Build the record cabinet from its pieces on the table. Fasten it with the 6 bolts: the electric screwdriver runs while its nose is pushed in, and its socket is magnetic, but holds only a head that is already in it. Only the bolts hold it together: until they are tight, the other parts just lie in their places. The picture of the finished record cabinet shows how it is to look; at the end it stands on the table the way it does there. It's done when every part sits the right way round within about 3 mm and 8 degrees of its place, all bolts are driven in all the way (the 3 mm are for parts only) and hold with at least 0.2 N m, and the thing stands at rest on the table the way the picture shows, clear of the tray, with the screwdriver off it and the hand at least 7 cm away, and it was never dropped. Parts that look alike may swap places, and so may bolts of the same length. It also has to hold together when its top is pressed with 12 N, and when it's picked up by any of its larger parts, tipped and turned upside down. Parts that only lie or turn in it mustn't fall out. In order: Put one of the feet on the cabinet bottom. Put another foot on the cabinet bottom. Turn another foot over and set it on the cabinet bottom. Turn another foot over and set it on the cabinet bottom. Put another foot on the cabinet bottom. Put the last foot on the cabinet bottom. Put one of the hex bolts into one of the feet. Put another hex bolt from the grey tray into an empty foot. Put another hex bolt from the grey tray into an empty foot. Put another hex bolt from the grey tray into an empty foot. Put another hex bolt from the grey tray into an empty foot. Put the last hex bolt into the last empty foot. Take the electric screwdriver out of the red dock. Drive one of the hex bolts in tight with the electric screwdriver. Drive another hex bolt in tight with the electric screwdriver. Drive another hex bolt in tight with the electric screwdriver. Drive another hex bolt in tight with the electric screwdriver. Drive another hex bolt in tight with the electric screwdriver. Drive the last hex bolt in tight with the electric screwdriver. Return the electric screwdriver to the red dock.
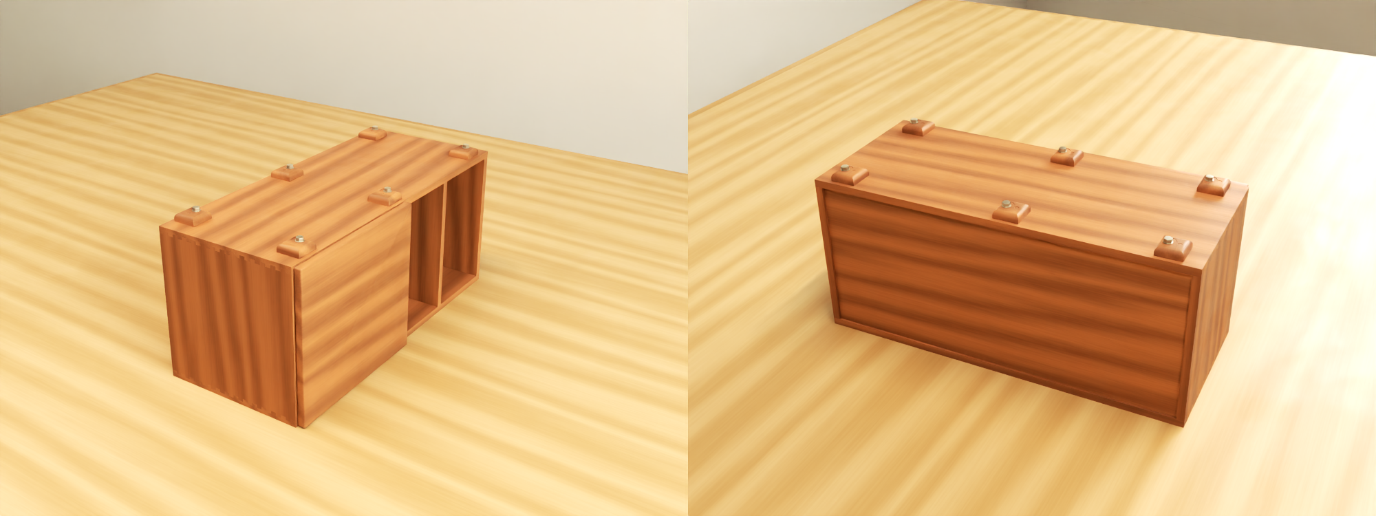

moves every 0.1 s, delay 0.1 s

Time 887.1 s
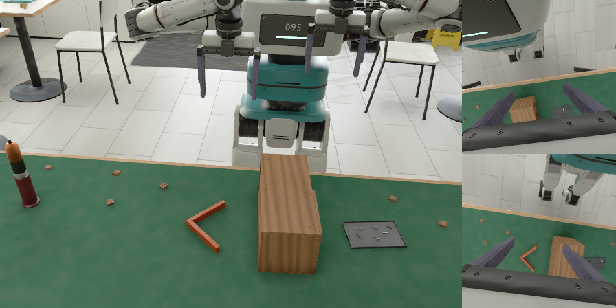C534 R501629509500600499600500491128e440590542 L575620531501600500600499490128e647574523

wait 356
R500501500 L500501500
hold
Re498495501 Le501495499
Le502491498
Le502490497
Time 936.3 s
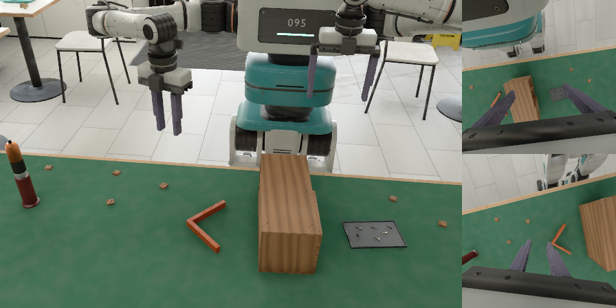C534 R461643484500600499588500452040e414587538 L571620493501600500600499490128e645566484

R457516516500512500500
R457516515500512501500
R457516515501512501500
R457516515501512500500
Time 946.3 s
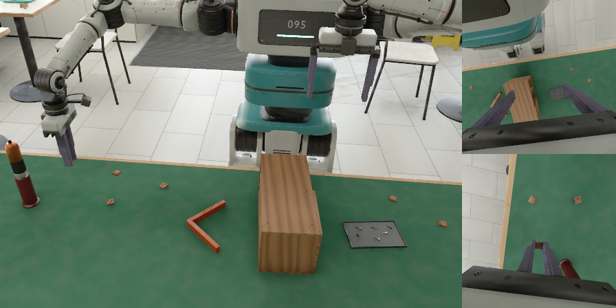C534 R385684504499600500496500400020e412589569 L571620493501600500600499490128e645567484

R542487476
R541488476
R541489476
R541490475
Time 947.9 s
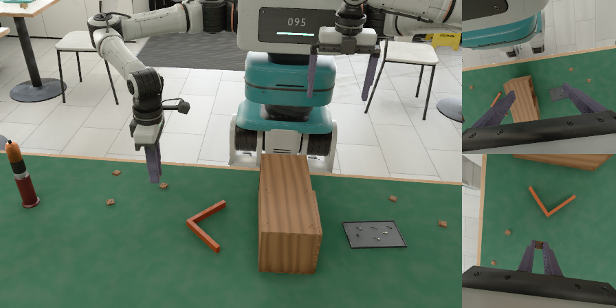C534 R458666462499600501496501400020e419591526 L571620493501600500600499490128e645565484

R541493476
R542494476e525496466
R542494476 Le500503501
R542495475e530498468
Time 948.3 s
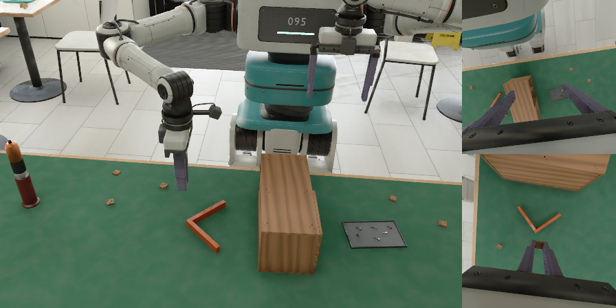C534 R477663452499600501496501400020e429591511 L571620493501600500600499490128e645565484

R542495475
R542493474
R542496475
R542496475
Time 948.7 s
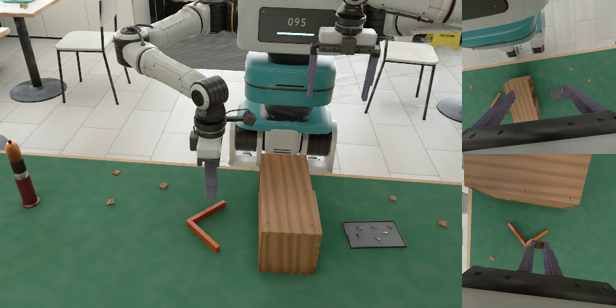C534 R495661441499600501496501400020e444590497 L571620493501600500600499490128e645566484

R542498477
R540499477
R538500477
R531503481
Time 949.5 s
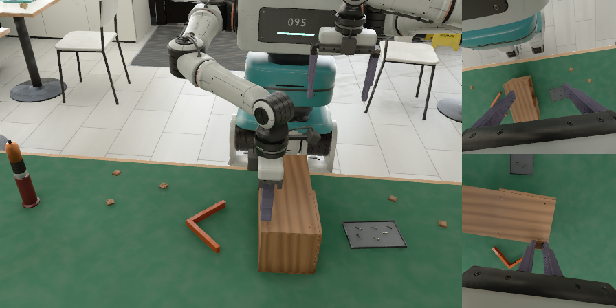C534 R525662424499600501496501400020e478591484 L571620493501600500600499490128e645566484

R501507499
R500504500
hold
hold
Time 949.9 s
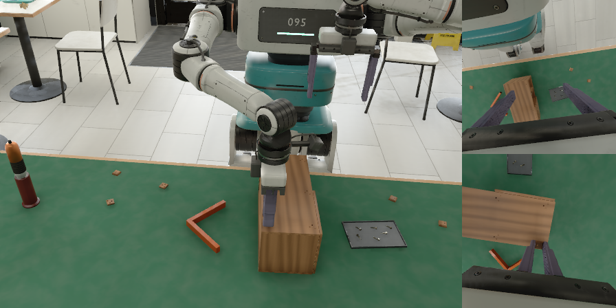C534 R526664424499600500496500400020e479592484 L571620493501600500600499490128e645566484

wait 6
R500502500
R499504500500501500500
R499505500
R499504500
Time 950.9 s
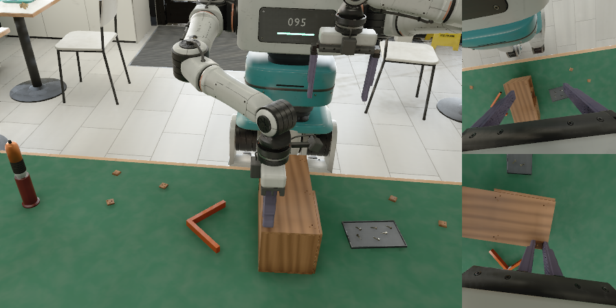C534 R526665424499600500495500400020e479593484 L571620493501600500600499490128e645566484

R500503500
R500502500
R500502500
hold
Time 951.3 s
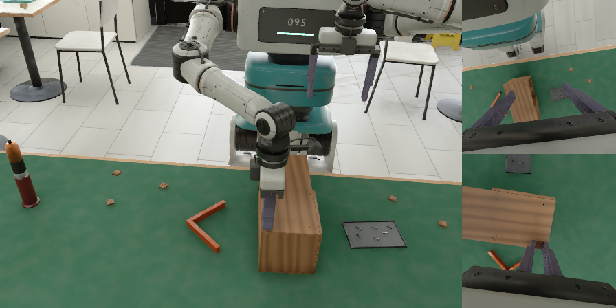C534 R526667424499600500495500400020e479594484 L571620493501600500600499490128e645566484

R500501499
R500501499
R500501499
R501501500
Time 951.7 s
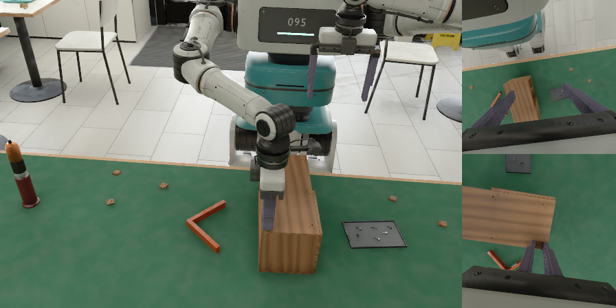C534 R526667424499600500495500400020e479594484 L571620493501600500600499490128e645566484

hold
R500501501
hold
R499501501
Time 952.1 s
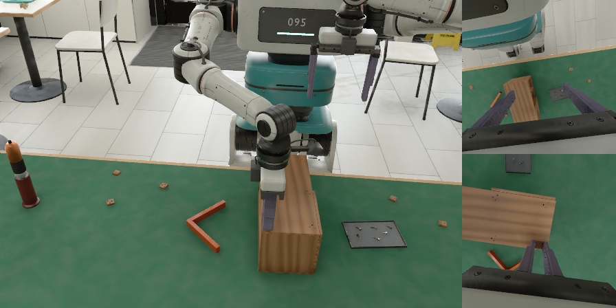C534 R526667424499600500495500400020e479594484 L571620493501600500600499490128e645566484

R499501501
R498501500
hold
R499501499
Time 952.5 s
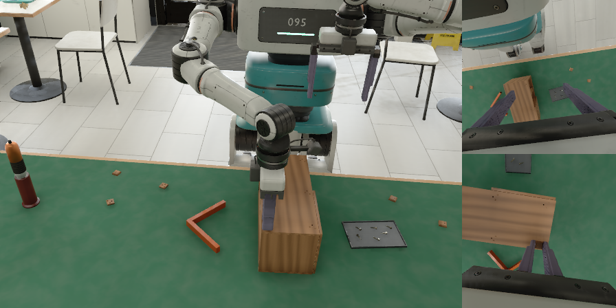C534 R526667424499600500495500400020e479594484 L571620493501600500600499490128e645566484

R500502499
hold
R500503500
hold
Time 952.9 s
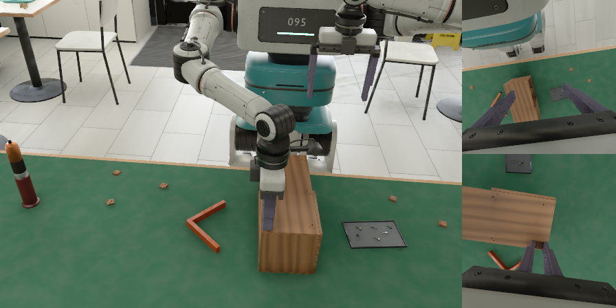C534 R526667424499600500495500400020e479594484 L571620493501600500600499490128e645566484

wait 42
R500502500
R500501500500500500514
R500501500500500500510
hold
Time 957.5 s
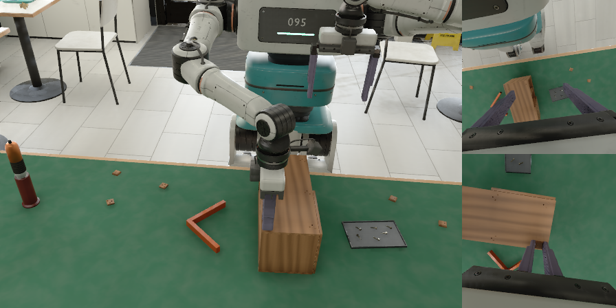C534 R526667424499600500495500400020e479594484 L571620493501600500600499490128e645566484

hold
hold
hold
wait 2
R500501500500500500506
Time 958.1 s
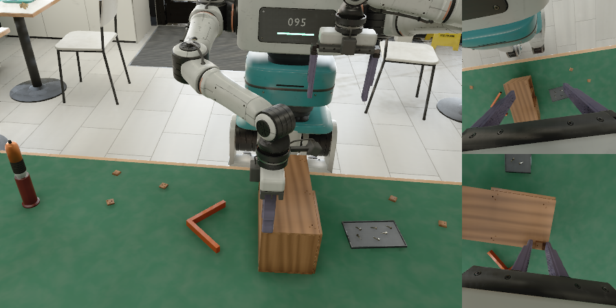C534 R526667424499600500495500400034e479594484 L571620493501600500600499490128e645566484

hold
R500499500
R500494500
R498488501500499500500
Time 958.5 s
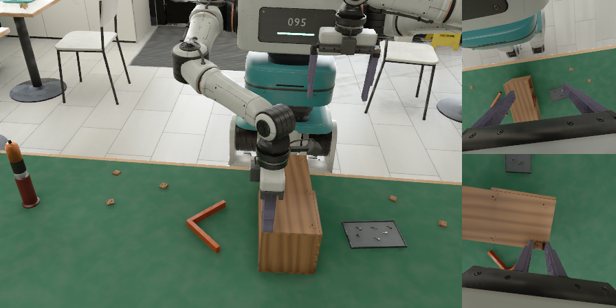C534 R526667424499600500495500400030e479594484 L571620493501600500600499490128e645566484

R493482505500498500500
R486482511500496500510
R476487520500493500500
R468493527500491500500
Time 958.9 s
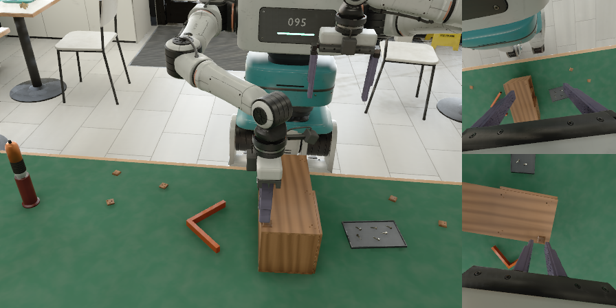C534 R522661426499600500499500400030e473591484 L571620493501600500600499490128e645566484

R463498530501490500500
R461501532501489500500
R462504532501489500500
R462505531501489500500
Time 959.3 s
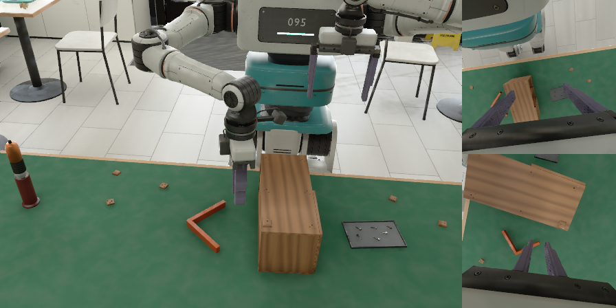C534 R507659439499600499514499401030e452590492 L571620493501600500600499490128e645566484

R461506531501489500500
R461508531501489500500
R462509532501489500500
R462509533502489500500
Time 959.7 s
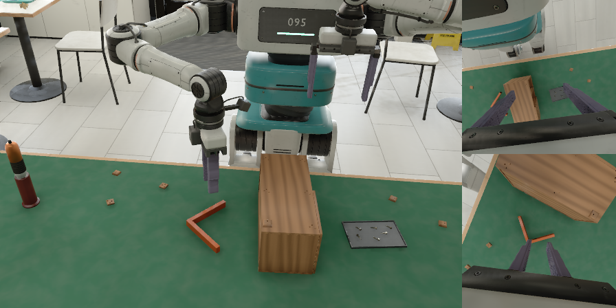C534 R490662452499600499530499405040e434591505 L571620493501600500600499490128e645566484

R461508532501489500500
R460508531501489501500
R460510532501489501500
R461512531501489500500
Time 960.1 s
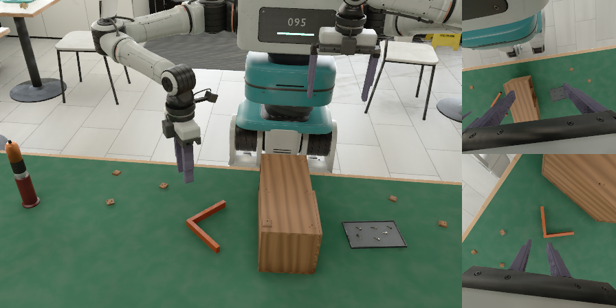C534 R473665466499600499545499411040e421592522 L571620493501600500600499490128e645566484

R463512531501489500500
R463512531501489500500
R463513530500490500500
R463514530500490501500
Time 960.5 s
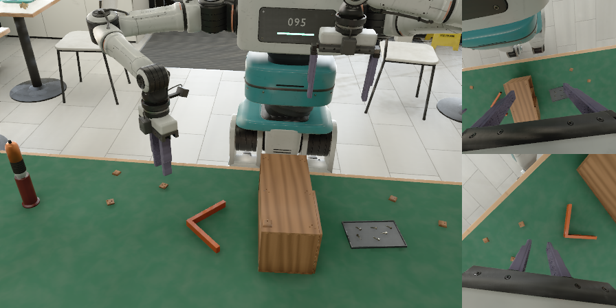C534 R456670480500600499560500420040e413592542 L571620493501600500600499490128e645566484

R463513531501489501500
R462513531501489500500
R462515530500489500500e501496539
R463517530500489501500
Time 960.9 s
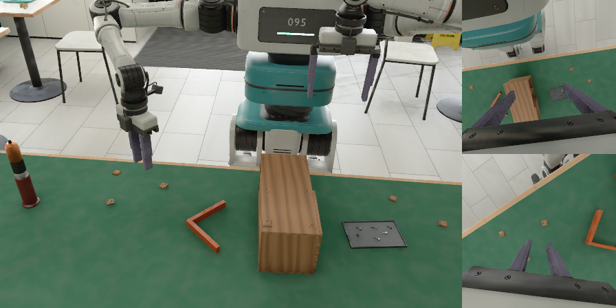C534 R439676494500600499572500431040e411589561 L571620493501600500600499490128e645566484

R465518530500489501500
R466518529500489500500e505496528
R468519527500489500500
R473518523500490500500
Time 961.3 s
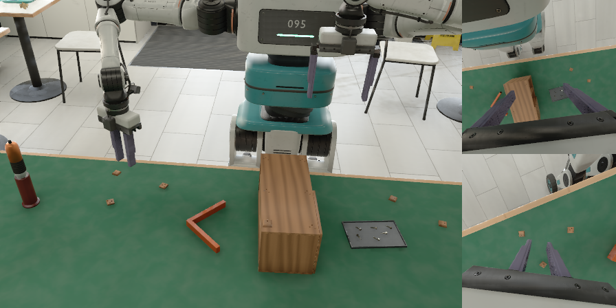C534 R423684507500600499583499444040e412587575 L571620493501600500600499490128e645567484

R480517517500490501500
R487516510501491501500
R494514505501494500500
R498511502500497500500
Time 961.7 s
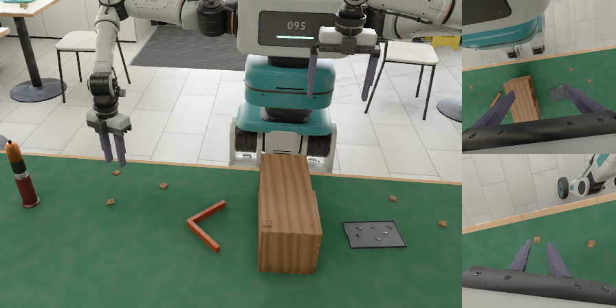C534 R414692514500600499590500457040e413586579 L571620493501600500600499490128e645567484

R499509500
R500506500
R500503500
hold
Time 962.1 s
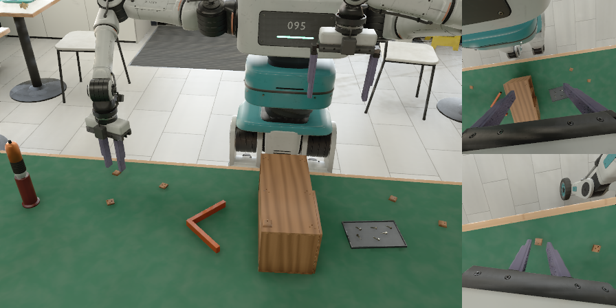C534 R413696515500600499591500459040e413587577 L571620493501600500600499490128e645567484

hold
hold
R500500500500499500500
hold
R500500500500500500500
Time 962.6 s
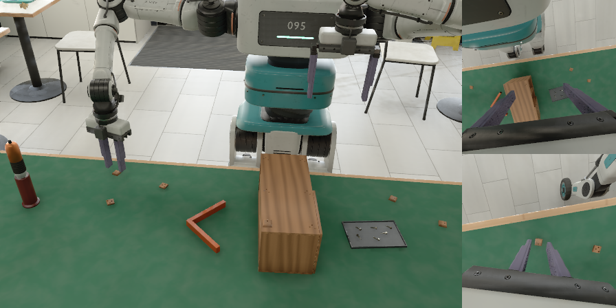C534 R413696515500600499592500460040e413587577 L571620493501600500600499490128e645567484

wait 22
R500500500500500500487
R500502500
R500506500500501500500
R499508500500502500500
R499507501
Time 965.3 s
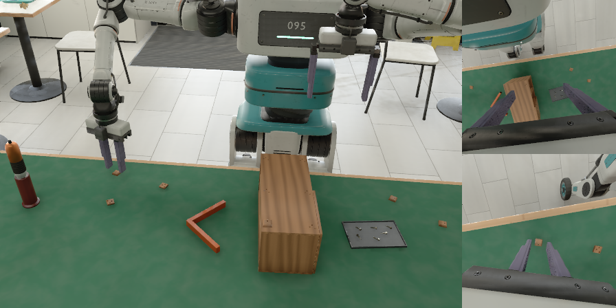C534 R413697515500600499591500459040e413587576 L571620493501600500600499490128e645567484

R499505501
R500504501
R500504500
R500504500
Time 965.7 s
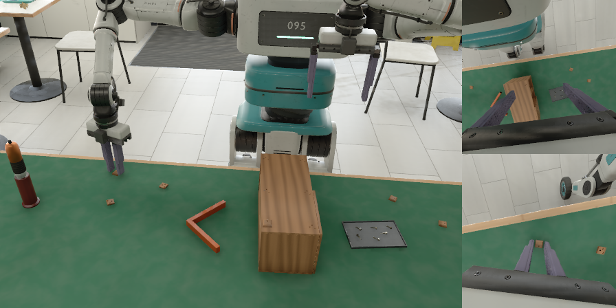C534 R413700515500600499591500458027e412587575 L571620493501600500600499490128e645567484

R500503500
R500502500
R500503500
R500503500
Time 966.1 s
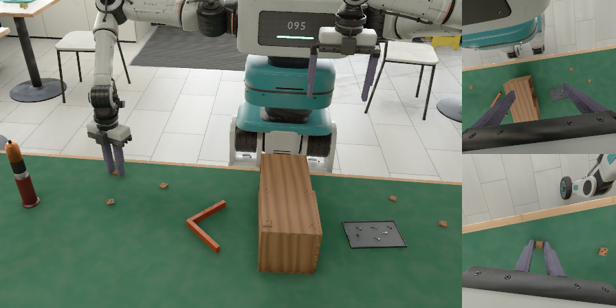C534 R413701515500600499591500458027e412588574 L571620493501600500600499490128e645567484

R500502500
hold
hold
R500502500500500500473
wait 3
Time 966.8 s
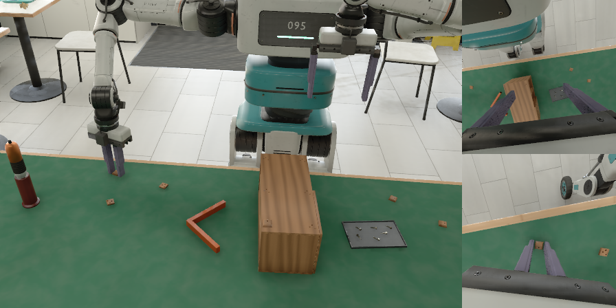C534 R413702515499600499591500458027e412588574 L571620493501600500600499490128e645567484

hold
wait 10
R499499501
R500495501500501500500
R502488498500503500500
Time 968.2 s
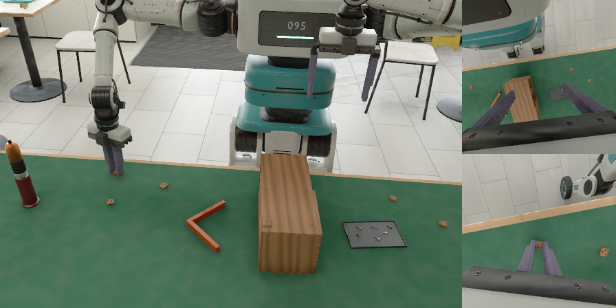C534 R413702515499600499591500458020e412588574 L571620493501600500600499490128e645567484

R505482496500507500500
R513479492500513500500
R522477488500518500500
R530476483500522500500
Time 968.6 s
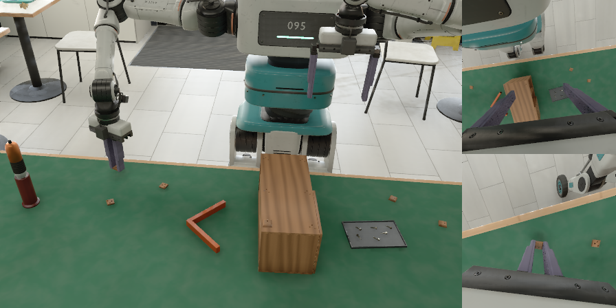C534 R416695513499600499586500448020e413587577 L571620493501600500600499490128e645567484

R536477480500524499500
R539478480500525499500
R540479479500525499500
R540480479500525499500
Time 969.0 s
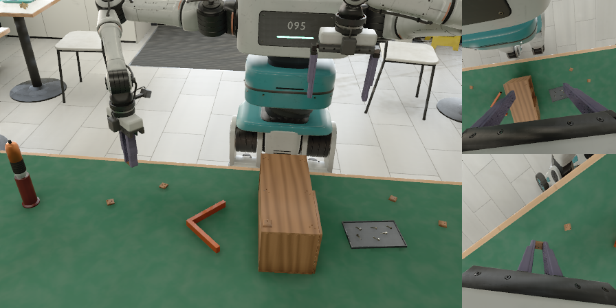C534 R431684505499600499562500422020e412588573 L571620493501600500600499490128e645567484

R540482478500525499500
R540483477500525500500
R541484477500525500500
R542484477500526499500e503507457
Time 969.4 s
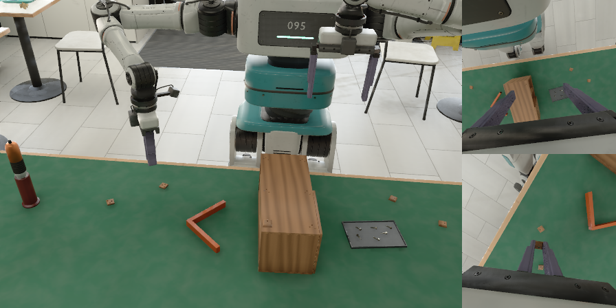C534 R449676496499600500529500404020e411592559 L571620493501600500600499490128e645567484

R543485478500526499500
R542485478500525500500
R542487478500525500500
R542488477500525499500
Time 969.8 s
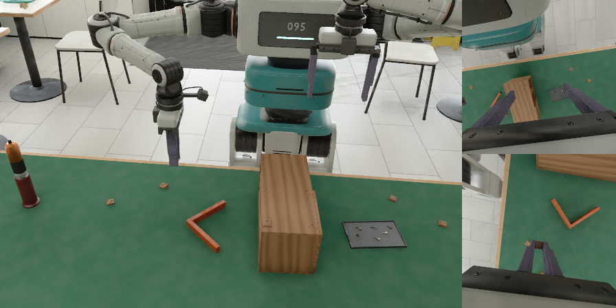C534 R467669486498600500491500400020e414595539 L571620493501600500600499490128e645567484

R542489477500525499500
R542489476499525500500
R542489476499525500500
R543489476500526500500
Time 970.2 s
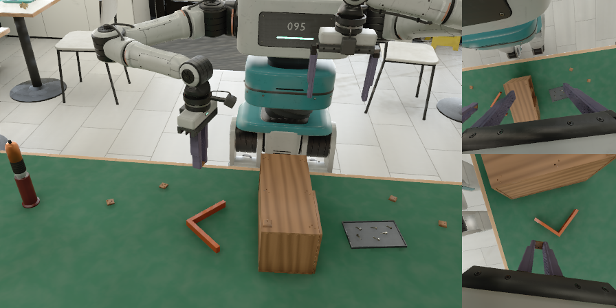C534 R486664475499600501455501411020e424597519 L571620493501600500600499490128e645567484

R544491476500526499500
R543493477499525499500
R543494478499525500500e536496469
R542497479499525500500
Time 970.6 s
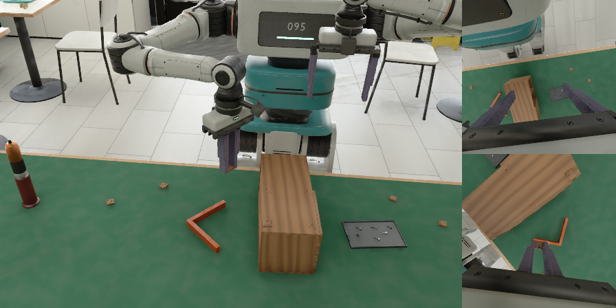C534 R505660465499600502424501435020e438597502 L571620493501600500600499490128e645567484

R541500480499525500500
R534504483499525499500
R525507485499525499500
R515510490499523500500
